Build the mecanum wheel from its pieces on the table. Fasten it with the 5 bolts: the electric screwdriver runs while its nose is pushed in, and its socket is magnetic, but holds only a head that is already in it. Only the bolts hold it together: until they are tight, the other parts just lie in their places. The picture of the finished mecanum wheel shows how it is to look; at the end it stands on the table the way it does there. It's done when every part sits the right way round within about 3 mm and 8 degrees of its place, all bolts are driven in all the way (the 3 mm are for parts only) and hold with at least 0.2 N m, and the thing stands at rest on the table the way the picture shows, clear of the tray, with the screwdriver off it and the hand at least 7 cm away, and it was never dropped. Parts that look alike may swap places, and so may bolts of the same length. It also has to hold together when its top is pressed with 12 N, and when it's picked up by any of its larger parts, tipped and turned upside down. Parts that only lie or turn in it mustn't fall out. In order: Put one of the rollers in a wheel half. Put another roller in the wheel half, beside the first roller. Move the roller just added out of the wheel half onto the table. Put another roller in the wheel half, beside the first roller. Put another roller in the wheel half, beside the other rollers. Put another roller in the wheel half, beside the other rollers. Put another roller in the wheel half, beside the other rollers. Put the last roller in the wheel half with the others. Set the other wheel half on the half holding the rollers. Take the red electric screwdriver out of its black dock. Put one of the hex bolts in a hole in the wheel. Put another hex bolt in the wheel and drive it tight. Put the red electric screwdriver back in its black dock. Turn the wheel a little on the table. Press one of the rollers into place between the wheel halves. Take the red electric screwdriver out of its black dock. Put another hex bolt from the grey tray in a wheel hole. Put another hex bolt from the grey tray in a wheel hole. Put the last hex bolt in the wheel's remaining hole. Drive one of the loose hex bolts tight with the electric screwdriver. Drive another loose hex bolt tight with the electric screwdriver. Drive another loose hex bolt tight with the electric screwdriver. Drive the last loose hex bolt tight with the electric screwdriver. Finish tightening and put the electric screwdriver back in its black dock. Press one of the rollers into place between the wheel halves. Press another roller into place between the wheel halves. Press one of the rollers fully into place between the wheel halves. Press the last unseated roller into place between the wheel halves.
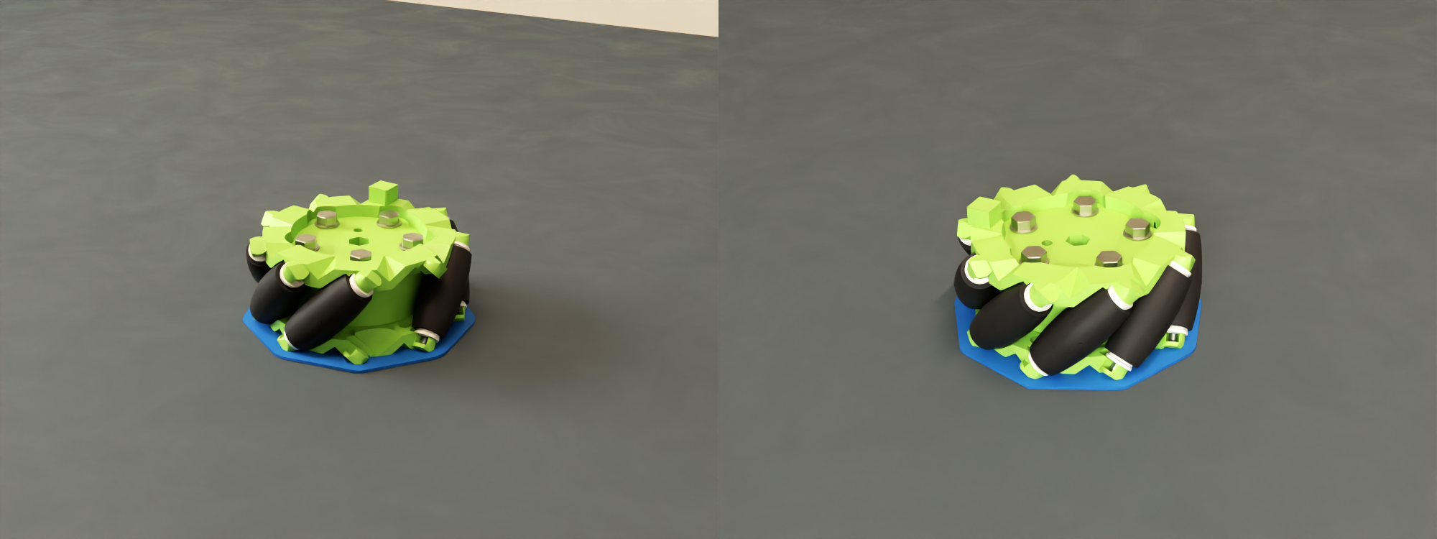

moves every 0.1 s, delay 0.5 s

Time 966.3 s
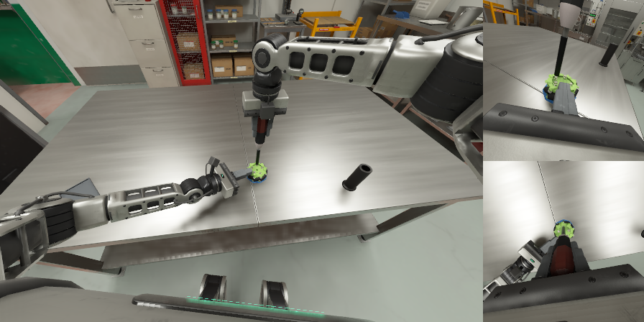C550 R516583348500600500599500512030e572522303 L510619339584521550551500414000e407578278 E505550

R500503500
R500503500
hold
R500504500
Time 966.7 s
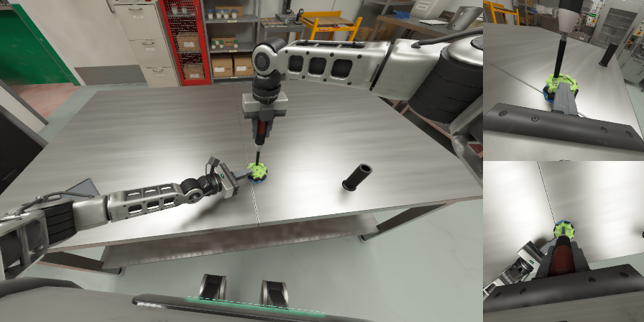C550 R516584348500600500599500512030e572522303 L510619339584521550551500414000e407578278 E505550

hold
hold
hold
R500504500
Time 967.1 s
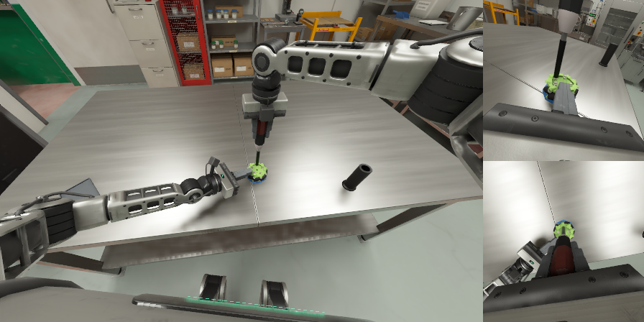C550 R516585348500600500599500512030e572523303 L510619339584521550551500414000e407578278 E505550

R500505499
hold
R500504500
hold
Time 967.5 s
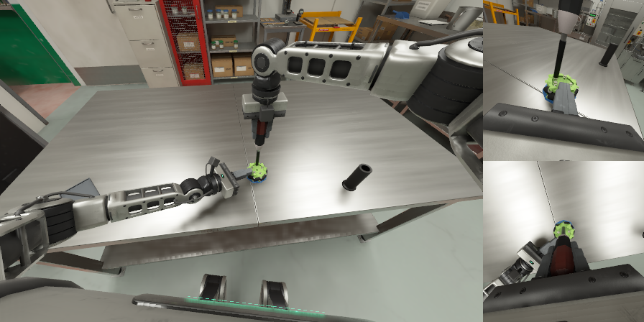C550 R516585348500600500599500512030e572523303 L510619339584521550551500414000e407578278 E505550

R500504500
hold
R500504499
hold
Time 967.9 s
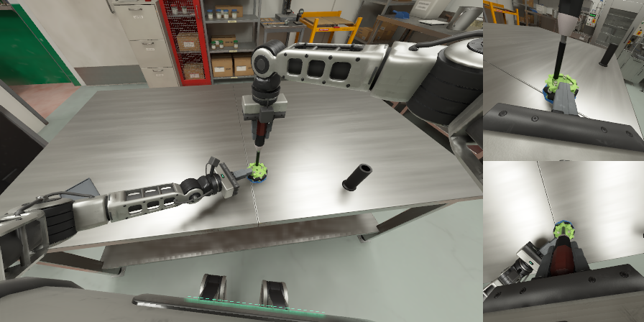C550 R516586348500600500599500512030e572523303 L510619339584521550551500414000e407578278 E505550

R500504500
hold
R500504500
hold
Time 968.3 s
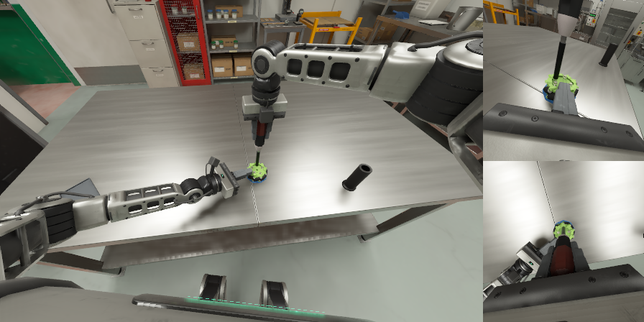C550 R516586348500600500599500512030e572523303 L510619339584521550551500414000e407578278 E505550

R500504500
R500505500
hold
hold
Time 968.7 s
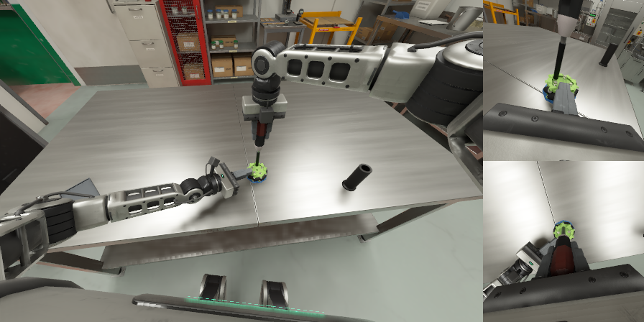C550 R516586348500600500599500512030e572523303 L510619339584521550551500414000e407578278 E505550

hold
hold
hold
R500504500
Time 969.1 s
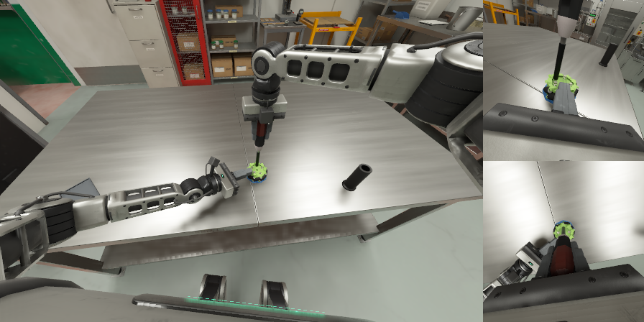C550 R516586348500600500599500512030e572524303 L510619339584521550551500414000e407578278 E505550

hold
R500505500
hold
hold
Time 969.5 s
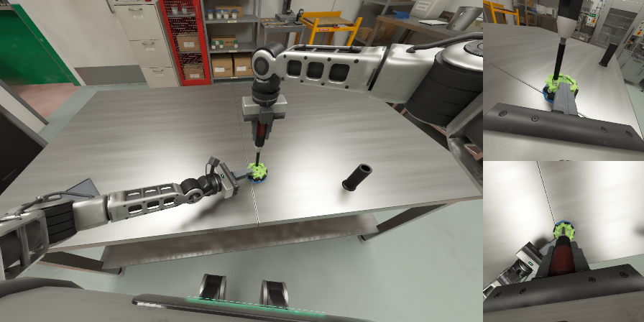C550 R516586348500600500599500512030e572524303 L510619339584521550551500414000e407578278 E505550

hold
hold
hold
hold
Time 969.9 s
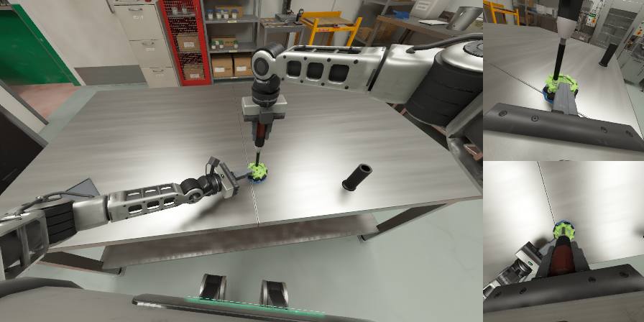C550 R516587348500600500599500512030e572524303 L510619339584521550551500414000e407578278 E505550

hold
hold
hold
R500502499
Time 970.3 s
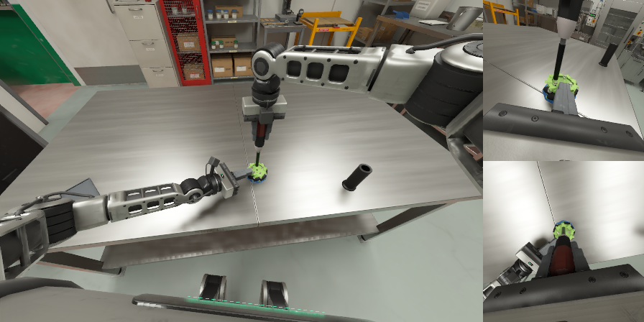C550 R516587348500600500599500512030e572524303 L510619339584521550551500414000e407578278 E505550

R500499499
R500495500
R500491500
R498487498
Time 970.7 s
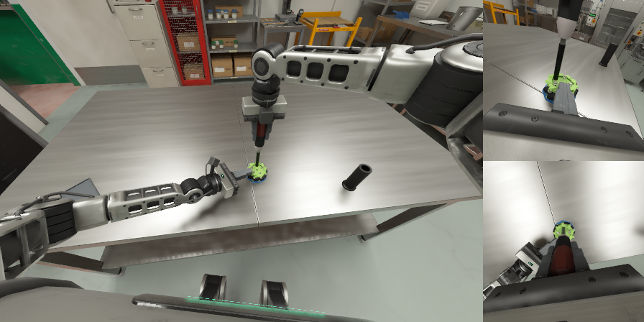C550 R516587348500600500599500512030e572524303 L510619339584521550551500414000e407578278 E505550

R496486496
R492493494
R489498494e493495501
R490500495
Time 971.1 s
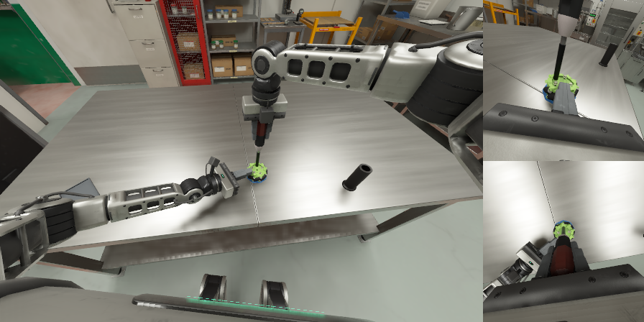C550 R516585348500600500599500512030e572523303 L510618339584521550551500414000e407578277 E505550

R494500497
hold
hold
hold
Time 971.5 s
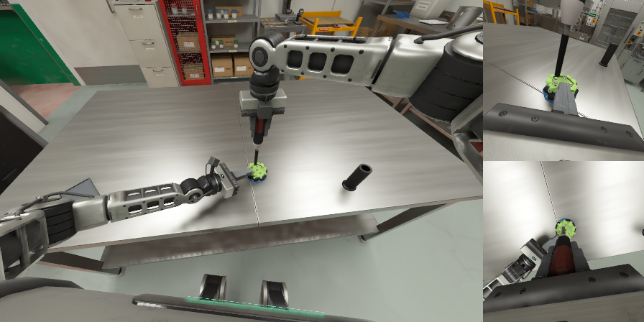C550 R513582346500600500599500512030e572521303 L510619339584521550551500414000e407578277 E505550

hold
hold
hold
hold
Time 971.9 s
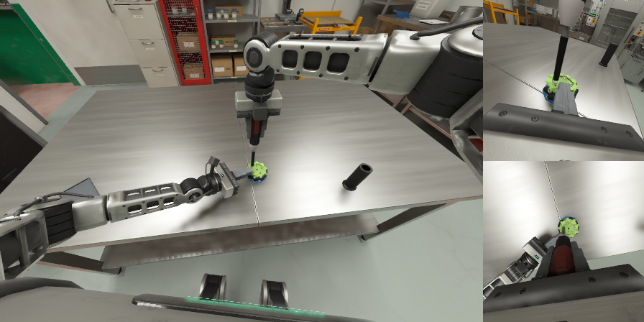C550 R511582345500600500599500512030e570520303 L510618339584521550551500414000e407578277 E505550

hold
hold
hold
hold
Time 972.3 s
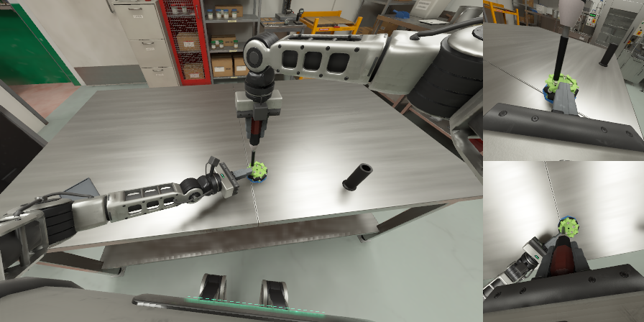C550 R511582345500600500599500512030e570520303 L510618339584521550551500414000e407578277 E505550

hold
hold
hold
hold
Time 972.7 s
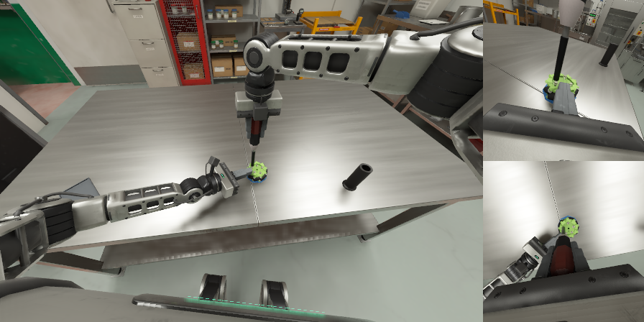C550 R511582345500600500599500512030e570520303 L510618339584521550551500414000e407578277 E505550

hold
hold
hold
hold
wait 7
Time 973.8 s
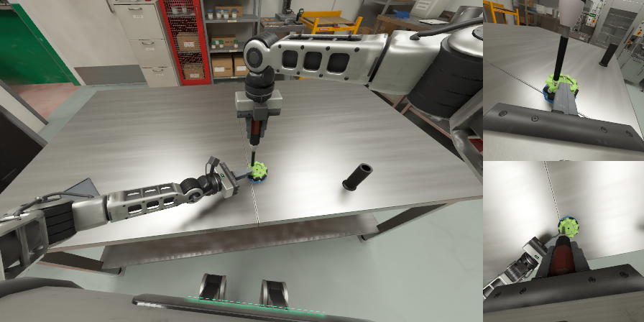C550 R511582345500600500599500512030e570520303 L510618339584521550551500414000e407578277 E505550

hold
hold
hold
hold
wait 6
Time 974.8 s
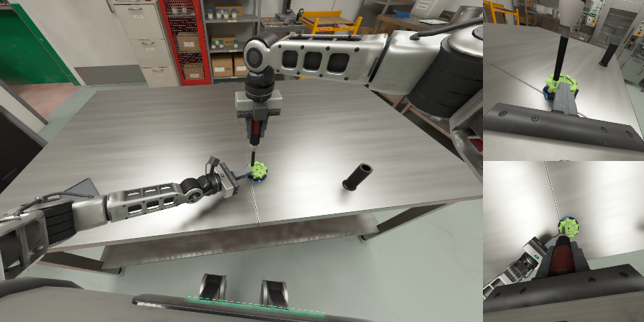C550 R511582345500600500599500512030e570520303 L510618339584521550551500414000e407578277 E505550

hold
hold
hold
hold
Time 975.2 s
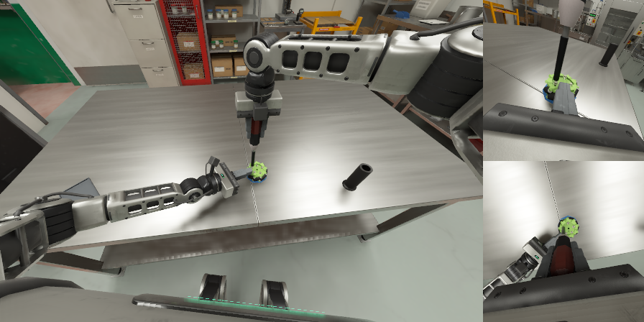C550 R511582345500600500599500512030e570520303 L510618339584521550551500414000e407578277 E505550

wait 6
R500499499
R500499498
hold
hold
hold
hold
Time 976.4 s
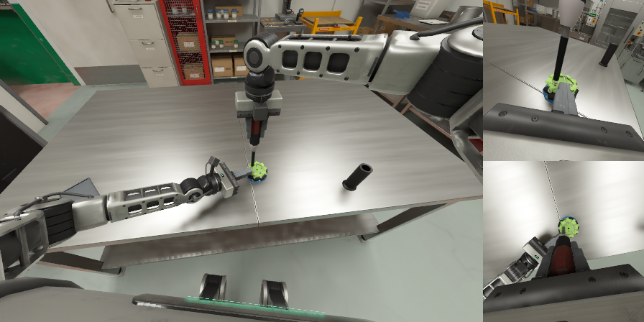C550 R511582345500600500599500512030e570520303 L510618339584521550551500414000e407578277 E505550

hold
hold
hold
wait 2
R499501500
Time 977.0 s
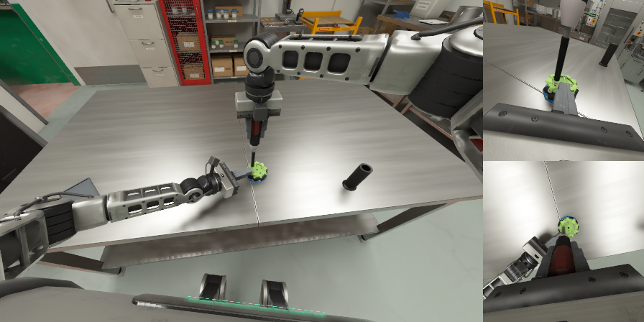C550 R511582344500600500599500512030e570520303 L510618339584521550551500414000e407578277 E505550

R499502500
R500503499
R500504500
R500504500
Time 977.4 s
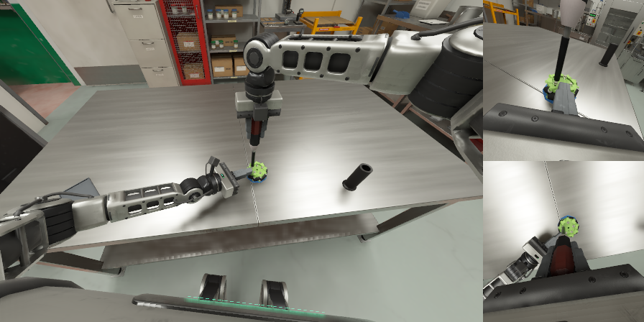C550 R511582344500600500599500512030e570520303 L510618339584521550551500414000e407578277 E505550

R500504500
R500506500
R500506500
R500506499
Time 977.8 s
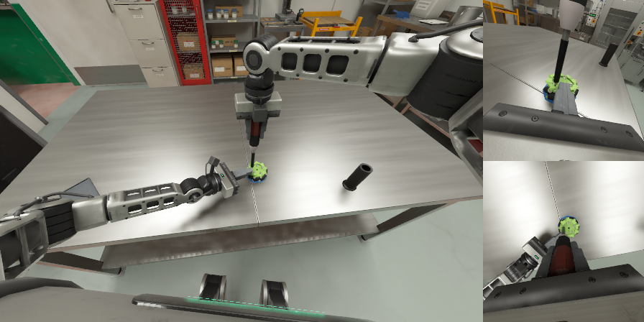C550 R511583344500600500599500512030e570521303 L510618339584521550551500414000e407578277 E505550

R500506499
hold
hold
R499506499
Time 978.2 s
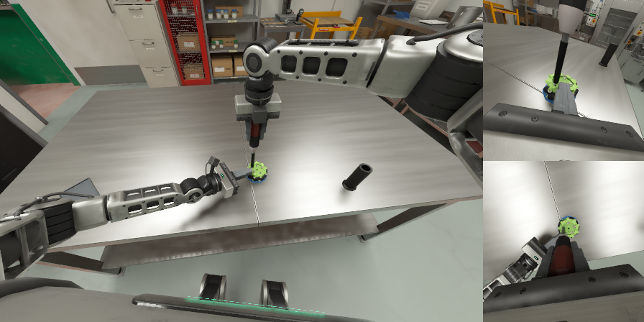C550 R511584345500600500599500512030e570521303 L510618339584521550551500414000e407578277 E505550

hold
hold
R501506497
hold
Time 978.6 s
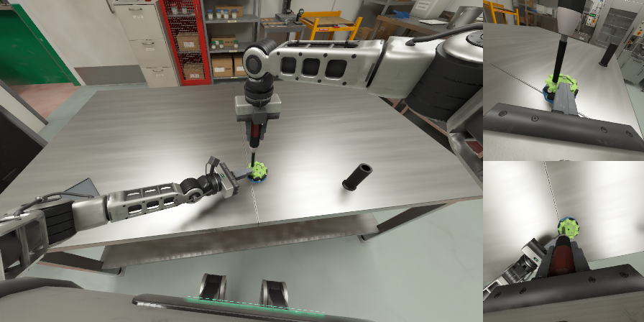C550 R511584344500600500599500512030e570522303 L510618339584521550551500414000e407578278 E505550

hold
hold
R502507500499500499500
hold
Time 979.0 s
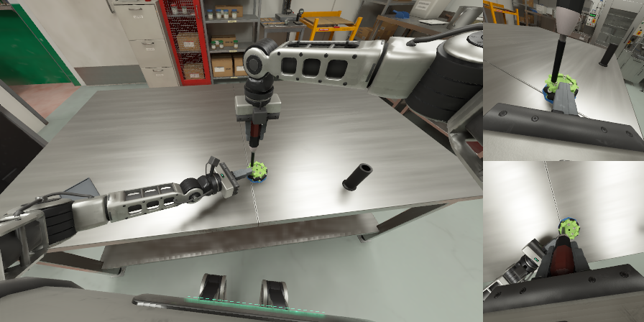C550 R511584345500600502599500512030e570521303 L510618339584521550551500414000e407578278 E505550

hold
hold
hold
hold
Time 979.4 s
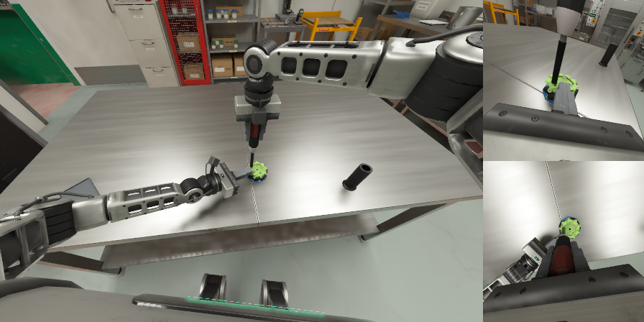C550 R511584345499600502599501512030e570522303 L510618339584521550551500414000e407578278 E505550

hold
hold
R500508497
R499508499
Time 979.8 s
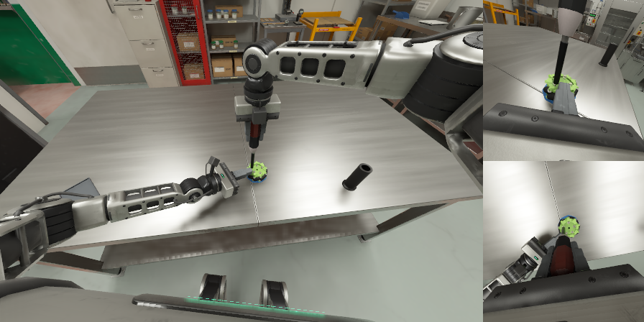C550 R511584345499600500599501512030e570522303 L510618339584521550551500414000e407578278 E505550

hold
hold
R502509495497500498490
R501506495496500499490
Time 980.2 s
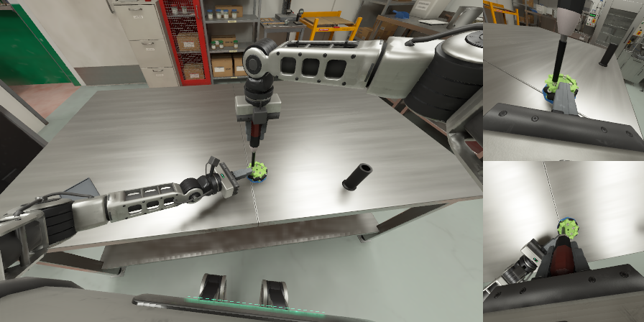C550 R511584345501600500599499512030e569522304 L510618339584521550551500414000e407578278 E505550

R500506495495500499490
R500505495495500500490
R497505495
R496505497497499502490
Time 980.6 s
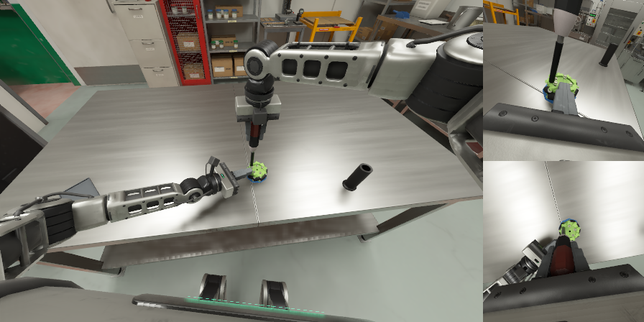C550 R511585346499600503599500512030e571522303 L510618339584521550551500414000e407578277 E505550

R495503497498499503490
R496503497498500504490
R496503498498500504490
hold
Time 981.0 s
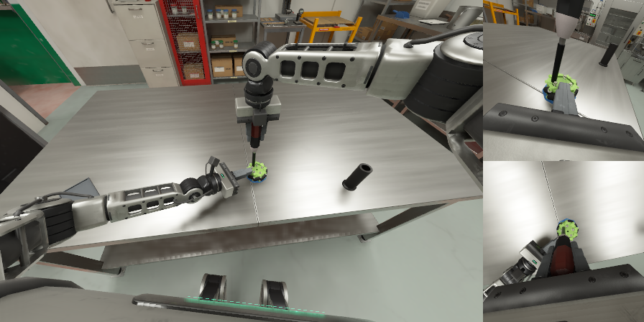C550 R512585345502600503599497511029e570522303 L510618339584521550551500414000e407578277 E505550

R495504497
hold
hold
hold
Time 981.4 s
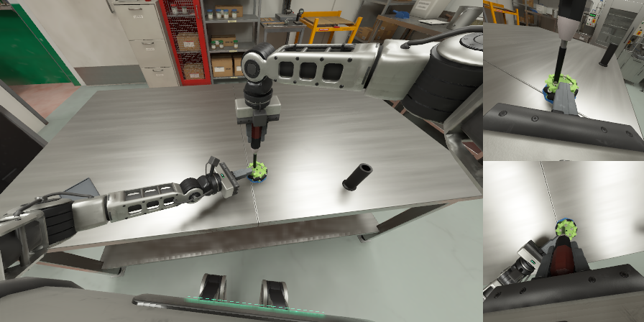C550 R512586345503600502599496511030e569522303 L510618339584521550551500414000e407578277 E505550

hold
hold
hold
hold
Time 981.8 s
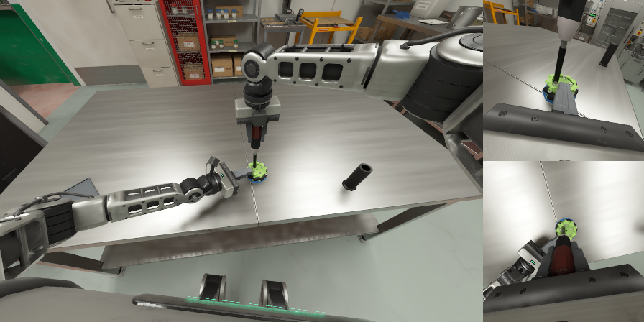C550 R512586345504600502599496511030e569522303 L510618339584521550551500414000e407578277 E505550

hold
hold
R498502504
R499497504
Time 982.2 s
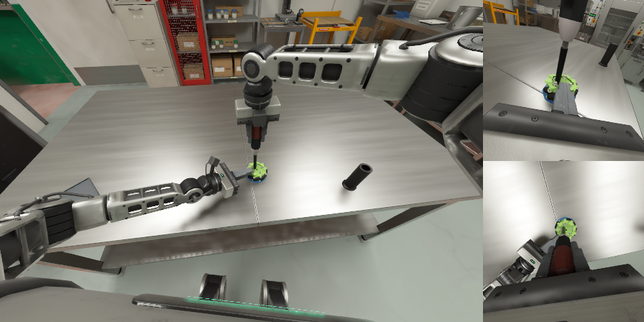C550 R512586345504600501599496512030e569522304 L510618339584521550551500414000e407578277 E505550

R498492504
R499491504
R500490504
R500490503
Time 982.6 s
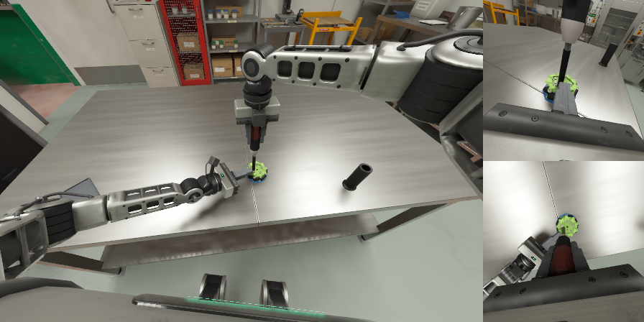C550 R511586344502600497599498512030e568523304 L510618339584521550551500414000e407578278 E505550

R500491502
hold
hold
hold
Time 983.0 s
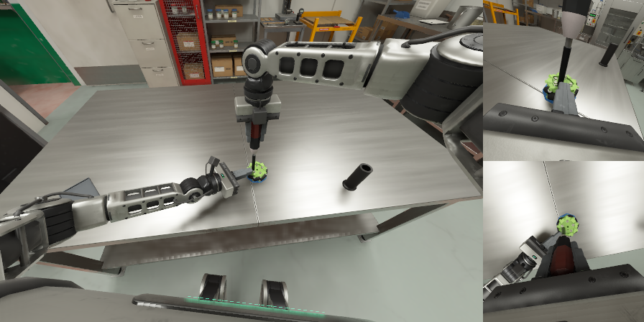C550 R511584344501600497599499512030e569522303 L510618339584521550551500414000e407578277 E505550

hold
hold
hold
hold
